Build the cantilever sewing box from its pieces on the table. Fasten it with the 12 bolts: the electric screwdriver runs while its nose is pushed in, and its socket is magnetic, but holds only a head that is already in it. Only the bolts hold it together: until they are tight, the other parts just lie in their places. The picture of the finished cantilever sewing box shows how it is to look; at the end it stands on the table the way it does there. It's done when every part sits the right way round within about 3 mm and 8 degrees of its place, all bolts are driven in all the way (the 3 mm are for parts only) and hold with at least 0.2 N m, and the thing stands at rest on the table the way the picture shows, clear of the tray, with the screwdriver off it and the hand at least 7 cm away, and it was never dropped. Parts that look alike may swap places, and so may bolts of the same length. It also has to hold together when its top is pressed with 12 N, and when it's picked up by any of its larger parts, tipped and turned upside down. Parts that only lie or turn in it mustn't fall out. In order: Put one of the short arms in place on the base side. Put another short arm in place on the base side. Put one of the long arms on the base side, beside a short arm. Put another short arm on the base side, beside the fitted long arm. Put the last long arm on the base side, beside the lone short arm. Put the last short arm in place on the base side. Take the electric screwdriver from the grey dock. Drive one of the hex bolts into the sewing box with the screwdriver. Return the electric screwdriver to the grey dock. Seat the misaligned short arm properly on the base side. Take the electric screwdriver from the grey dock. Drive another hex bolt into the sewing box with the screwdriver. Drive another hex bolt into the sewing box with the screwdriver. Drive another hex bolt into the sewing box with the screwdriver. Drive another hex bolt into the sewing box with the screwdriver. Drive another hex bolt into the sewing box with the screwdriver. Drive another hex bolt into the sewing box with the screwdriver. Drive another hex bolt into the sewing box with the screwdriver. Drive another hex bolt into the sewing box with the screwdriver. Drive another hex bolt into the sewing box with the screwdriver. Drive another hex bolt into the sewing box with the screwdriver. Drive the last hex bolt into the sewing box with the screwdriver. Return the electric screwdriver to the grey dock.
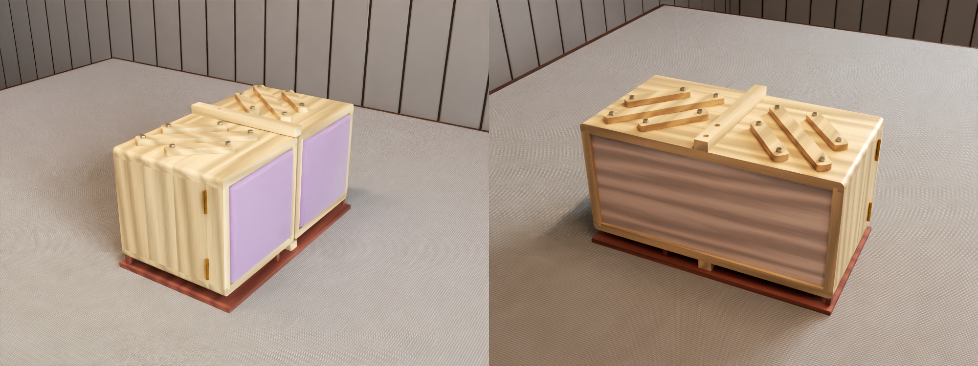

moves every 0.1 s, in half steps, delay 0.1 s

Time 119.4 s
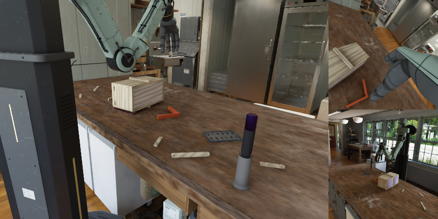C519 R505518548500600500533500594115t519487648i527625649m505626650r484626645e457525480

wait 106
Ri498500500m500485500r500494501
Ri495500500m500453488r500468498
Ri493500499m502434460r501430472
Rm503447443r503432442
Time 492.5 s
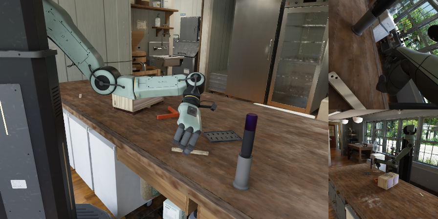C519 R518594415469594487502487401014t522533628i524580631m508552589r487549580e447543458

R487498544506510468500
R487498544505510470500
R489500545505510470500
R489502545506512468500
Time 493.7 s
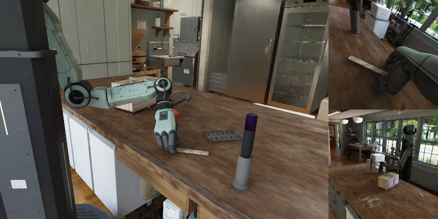C519 R514606438525597494480499402014t522533628i524580631m508552589r487549580e417559465

R500504500
hold
Ri499500500
hold
Rt499500501
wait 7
Rt500499501
hold
hold
hold
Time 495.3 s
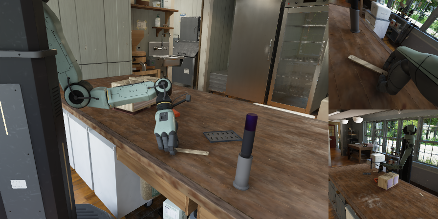C519 R514607438525597494480499402014t522533629i523580631m508552589r487549580e417559465

hold
Rt499498501
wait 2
Rt500502500i501497500
R500502500t500504500i501495500
hold
Rt500504500i500495500
Ri500495500
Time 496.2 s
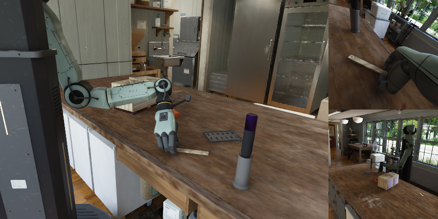C519 R514607438525597494480499402009t522536629i524575631m508552589r487549580e417559465

Ri501495500
Rt500502500i501495500
Rt500503500i501495500
Rt500498500i500499500
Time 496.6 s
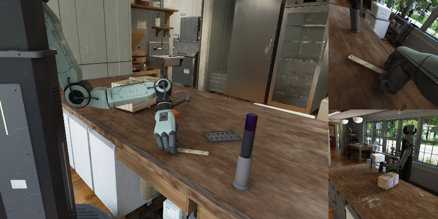C519 R514607438525597494480499402003t523538628i525570631m508552589r487549580e417559465

Rt500500499i500498498m500500499r500500499
Rt500501499m500500496r500500496
Rt500503500i500497499
Rt500503500m500500496r500500496
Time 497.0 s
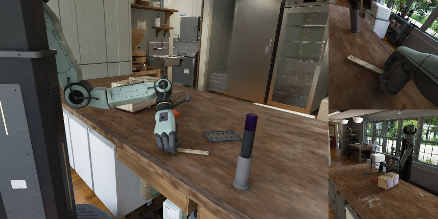C519 R514607438525597494480499402003t523538628i525569630m508552587r487549577e417559465

Rm500500496r500500497
Rt500503499m500500496r500500497
Rm500500497r500501497
Rm500500498
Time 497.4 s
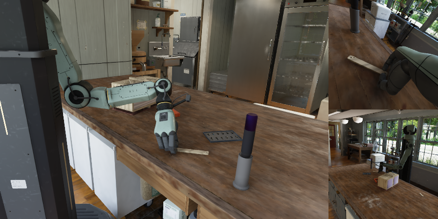C519 R514607438525597494480499402003t523539628i524569631m508553582r487549573e417559465

Rr500501498
Ri501497499
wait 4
R501498498
R501492498
R500484500
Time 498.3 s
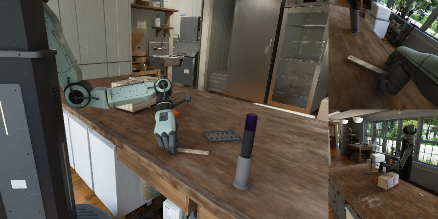C519 R514607438525597494480499402003t523539628i525568631m508553581r487550571e417559465

R500478500
R500478500
R500482500
hold
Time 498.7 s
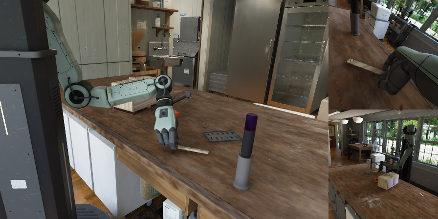C519 R514603438525597494480499402002t523539628i525568631m508553581r487550571e417559465

hold
hold
hold
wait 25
R501496498501496498500
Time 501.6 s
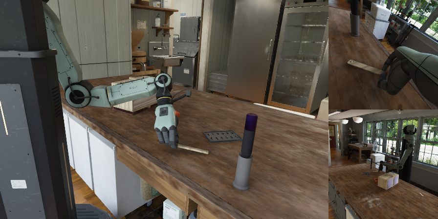C519 R514602438525597494480499402002t523539628i525568631m508553581r487550571e418559465

R501492498500488500500
R500488496500478500500
R499486494500470500500
R500484493500466500500
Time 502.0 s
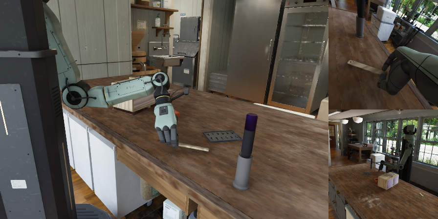C519 R514600437525597497492499400002t523539628i525568631m508553581r487550571e415560464

R503482492500466500500
R503482492500466500500
R503482492500466500500t501503499
R502482489498466503500
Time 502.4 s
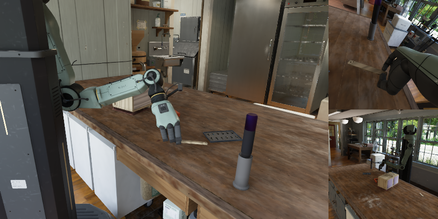C519 R515596436524597504519499402002t523539628i525568631m508553581r487550571e409562462

R505480489499466506500
R504478486496468510500
R507476485494470513500
R508476486491474518500i500497498
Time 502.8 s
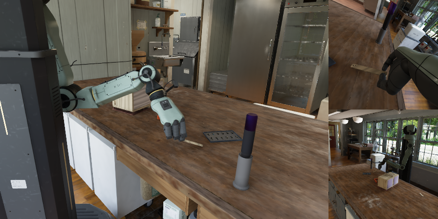C519 R515591433516598507543499410002t523539628i525568631m508553581r487550571e407562460

R507476488487480520500
R506476490485482524500
R505474492483484527500t500502499
R506474490481486526500
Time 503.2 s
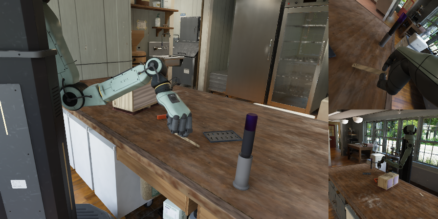C519 R516586430499600499557500418002t523539629i524568631m508553581r487550571e415560459

R508476491480486525500
R507476493480486525500t500503499
R508478495480486525500
R508480495477488526500
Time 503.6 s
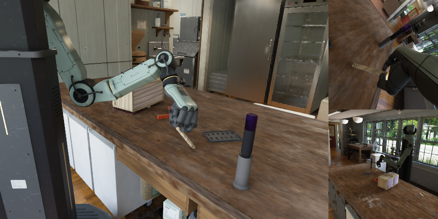C519 R517580428480596482566500425003t523538629i524568630m508553581r487550571e425556460

R507482497475490525500
R506486499475492525500
R504490498475494525500
R504490498475494525500
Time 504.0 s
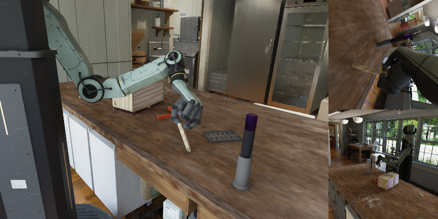C519 R518576426464586463571500430003t523538629i524568630m508553581r487550571e432553463

R503490499475494525500
R506488499475494522500
R506490499475494522500
R504490498474494524500
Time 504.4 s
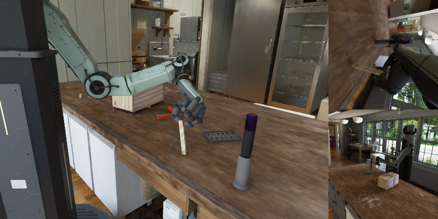C519 R518573425452569446574499433003t523538629i524568630m508553581r487550571e437550466

R502490497474494524500
R501490498475494522500
R502492497473494521500i500498499
R500494496472494522500
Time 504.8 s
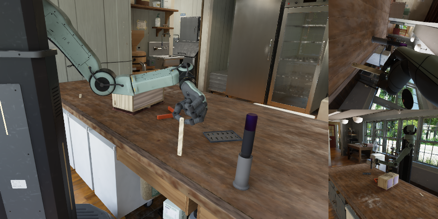C519 R518570424444547432577500436003t523538629i524568630m508553581r487550571e441547469

R502494497473494521500
R502500497477494518500
R503510499481496516500
R507522507489498510500
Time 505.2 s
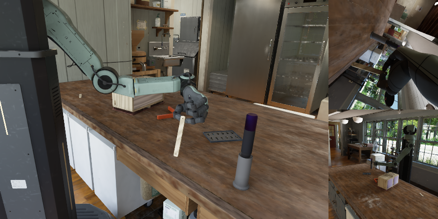C519 R519569423441524423580500440003t523539629i524568630m508553581r487550571e443545471

R513530517
R519526526504500498500
R522520533509500494500
R525516535511500490500
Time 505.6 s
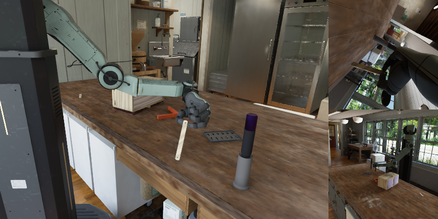C519 R522574427441522422580500440003t523539629i524568630m508553581r487550571e448541473

R525516535514500490500
R525520535517498487500
R524524534518498486500
R521526530518500486500
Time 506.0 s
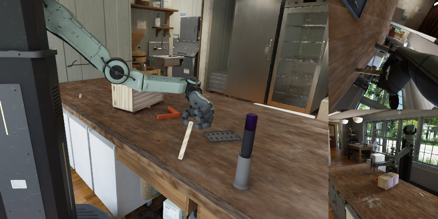C519 R528579435444535424580500441003t523539629i524568630m508553581r487550571e453536477

R519528526518500486500
R518530523519500488500
R517532522517500487500
R517534522517500487500
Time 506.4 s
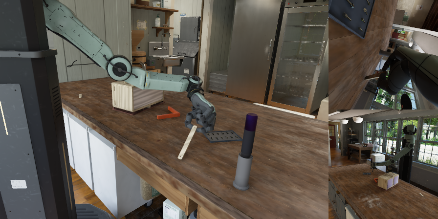C519 R533586441448550430580500440003t523539629i524568631m508553581r487550571e456534478

R513538520516500489500
R514540516514500490500t499502499i500497499
R513540513515500488500
R510540511515500488500i500498500
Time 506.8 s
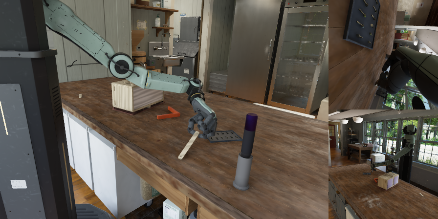C519 R536596445453561437580500440000t523542627i525565629m508553581r487550571e458531479

R506538509514500490500t500501500i500499500
R504526505510498492500t500502500i500499500
R502516504508498495500i500498500
R502508501504500498500
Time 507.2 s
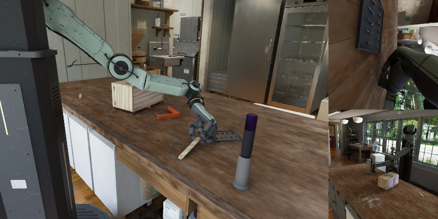C519 R537603447457569442580500440000t522543627i525564629m508553581r487550571e457532478

R500502500t500501500
Rt500502500i500498500
hold
hold
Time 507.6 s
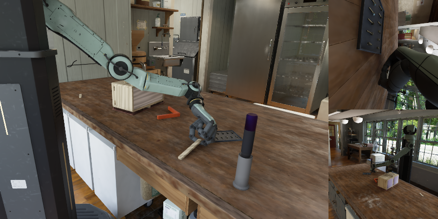C519 R537604447458570443580500440000t522545627i525562630m508553581r487550571e457532478

Rt500502500
Rt500498501i499503500m500500501r500500502
Rt500490502i498514501m500499504r500499505
Rt500483502i497523501m500498505r500498508
Rt500486499m500498505r500499506
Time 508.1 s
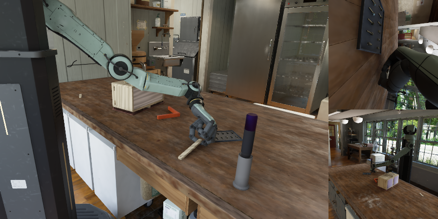C519 R537604447458570443580500440000t522542628i525566630m508552582r487550573e457533478

Rt500489500i499512500m500501506r500500504
Rt500495500
hold
Rt500499500
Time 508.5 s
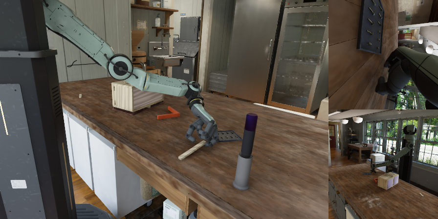C519 R537604447458570443580500440023t522526629i523586631m508552589r487549580e457533478

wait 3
R502498501
hold
R501500503
R502500504
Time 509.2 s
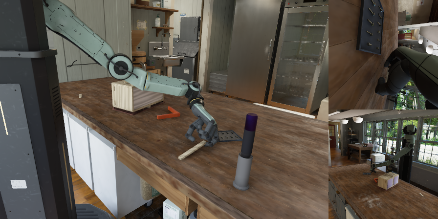C519 R538603447458570443580500440025t522526629i523587631m508552590r487549580e457532478

hold
R506496506
R508494510t500501500i500498500
R511486512t500502499i500498499m500500499
